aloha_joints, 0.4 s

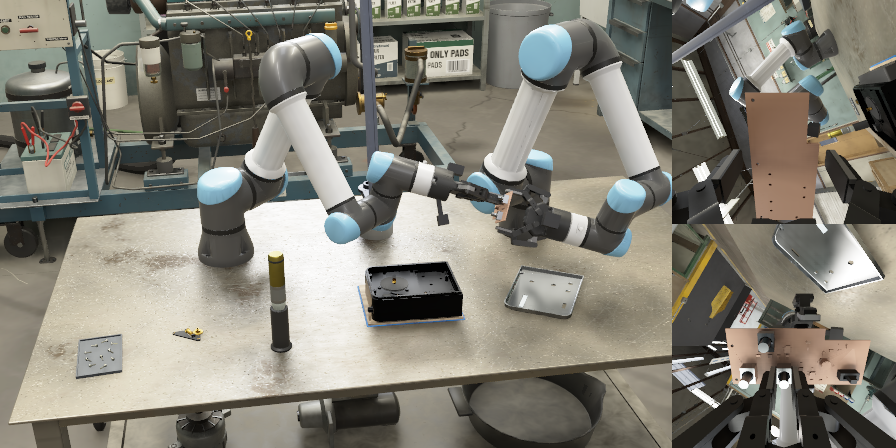R joints 43 29 117 218 59 -39, 362 215 243, 25 93 -26, -87 10 -48, 15. L joints -31 21 125 36 48 -134, 354 253 205, -25 -93 27, 42 -35 -83, 85. Camera 2127 -376 1045, -90 11 -43, 14 99 -3
[-0.546, 0.368, 2.190, 0.623, 0.838, -2.346, 1.00, 0.753, 0.510, 2.035, 3.806, 1.037, -0.682, 0.18]

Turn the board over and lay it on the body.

[-0.546, 0.368, 2.190, 0.623, 0.838, -2.347, 1.00, 0.746, 0.497, 2.051, 3.810, 1.030, -0.684, 0.00]
